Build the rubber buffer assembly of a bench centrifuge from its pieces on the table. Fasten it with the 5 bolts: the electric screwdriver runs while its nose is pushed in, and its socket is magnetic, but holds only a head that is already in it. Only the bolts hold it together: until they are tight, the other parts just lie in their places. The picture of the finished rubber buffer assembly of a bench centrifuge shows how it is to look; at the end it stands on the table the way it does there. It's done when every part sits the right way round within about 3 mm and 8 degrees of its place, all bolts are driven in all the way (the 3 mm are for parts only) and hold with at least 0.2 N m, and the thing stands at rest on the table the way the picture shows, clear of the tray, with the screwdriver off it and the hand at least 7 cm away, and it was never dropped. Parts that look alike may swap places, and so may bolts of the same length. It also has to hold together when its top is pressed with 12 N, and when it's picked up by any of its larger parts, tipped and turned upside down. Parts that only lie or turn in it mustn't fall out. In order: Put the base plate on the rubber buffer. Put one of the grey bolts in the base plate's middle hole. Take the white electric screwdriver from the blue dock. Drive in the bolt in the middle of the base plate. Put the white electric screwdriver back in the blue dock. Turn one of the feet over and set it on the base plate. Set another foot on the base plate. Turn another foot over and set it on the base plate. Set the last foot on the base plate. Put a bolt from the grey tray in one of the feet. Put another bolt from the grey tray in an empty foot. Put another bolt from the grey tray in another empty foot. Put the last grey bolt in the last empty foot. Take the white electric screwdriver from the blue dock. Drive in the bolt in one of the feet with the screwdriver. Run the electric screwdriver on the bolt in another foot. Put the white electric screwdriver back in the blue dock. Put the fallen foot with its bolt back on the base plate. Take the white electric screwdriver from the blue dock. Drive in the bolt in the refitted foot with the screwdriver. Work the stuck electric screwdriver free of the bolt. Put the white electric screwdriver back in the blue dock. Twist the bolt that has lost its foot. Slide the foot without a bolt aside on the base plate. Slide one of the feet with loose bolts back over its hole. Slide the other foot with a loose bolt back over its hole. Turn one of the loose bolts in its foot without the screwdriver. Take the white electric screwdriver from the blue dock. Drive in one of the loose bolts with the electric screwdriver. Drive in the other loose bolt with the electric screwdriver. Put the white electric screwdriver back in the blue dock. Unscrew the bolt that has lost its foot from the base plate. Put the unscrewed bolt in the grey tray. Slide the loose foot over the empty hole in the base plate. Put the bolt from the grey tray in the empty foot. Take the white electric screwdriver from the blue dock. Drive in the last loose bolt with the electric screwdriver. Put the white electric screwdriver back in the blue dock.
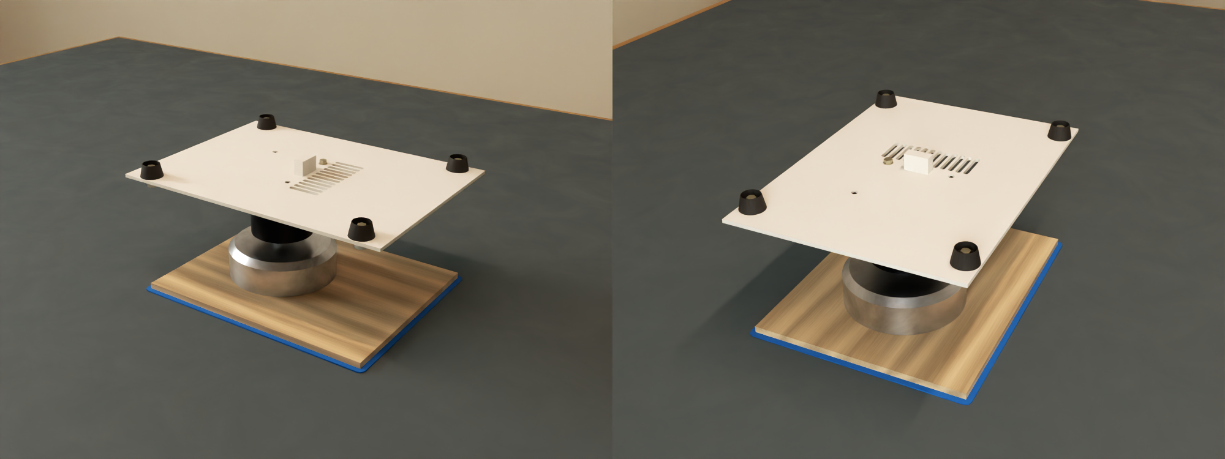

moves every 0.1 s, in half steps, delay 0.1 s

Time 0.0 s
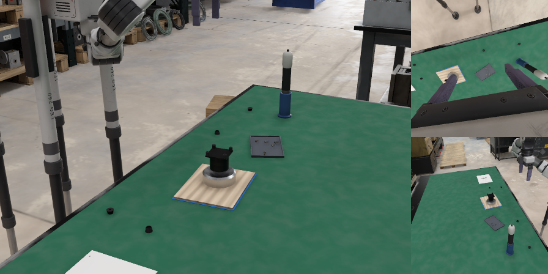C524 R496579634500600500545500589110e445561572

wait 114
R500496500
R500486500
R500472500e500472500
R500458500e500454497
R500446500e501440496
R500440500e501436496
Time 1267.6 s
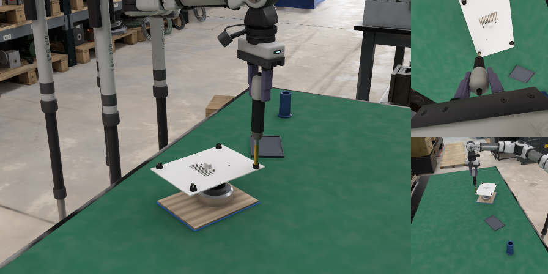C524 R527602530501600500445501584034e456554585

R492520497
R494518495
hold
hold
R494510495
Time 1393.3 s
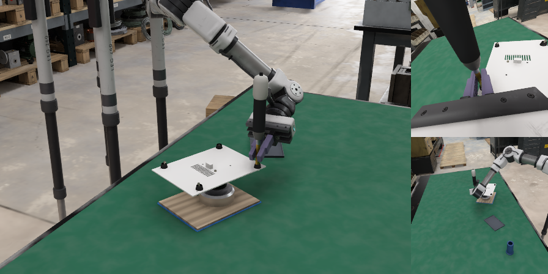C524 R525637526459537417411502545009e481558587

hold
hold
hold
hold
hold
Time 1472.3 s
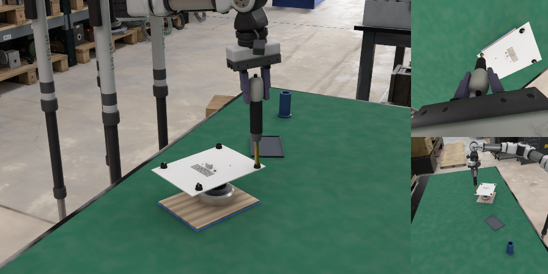C524 R525603530510600500406509468036e449557585

hold
hold
R470546487
R469546484504502501500
hold
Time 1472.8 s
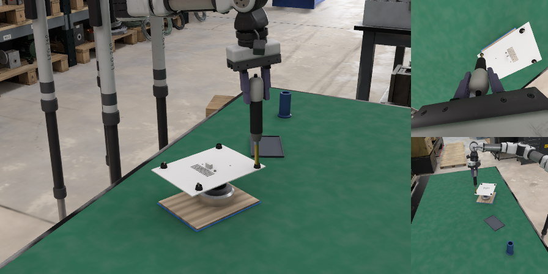C524 R526603530510600500406509468036e450557585

R470546483506504502500
R470546483506504502500
R472546484
R472546484506504502500
R473546482508504503500
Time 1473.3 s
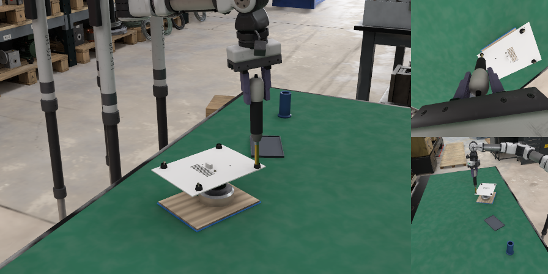C524 R526603530509600501406509468036e451558585

R473546482
R474546481506502505500
hold
hold
R473546482506504502500
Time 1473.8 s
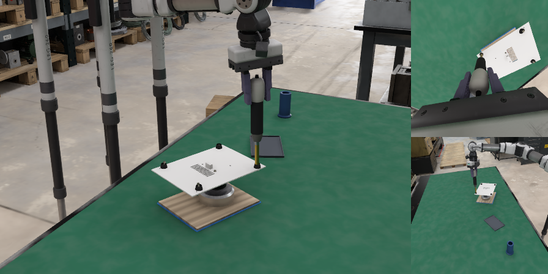C524 R526603529508600502406508467035e453557585

hold
hold
hold
hold
hold
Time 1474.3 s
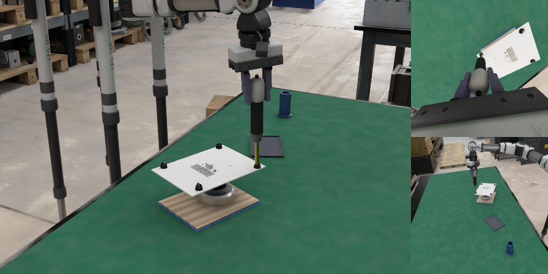C524 R526604529508600503406508468035e453557585

hold
hold
hold
hold
hold
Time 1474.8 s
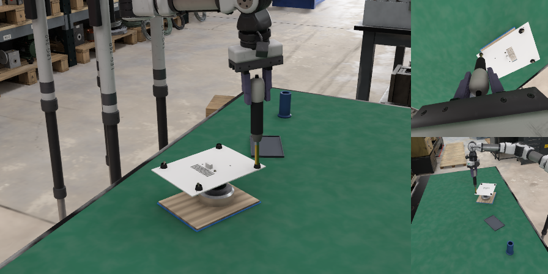C524 R526604529507600503406508468035e453557585

hold
hold
hold
hold
hold
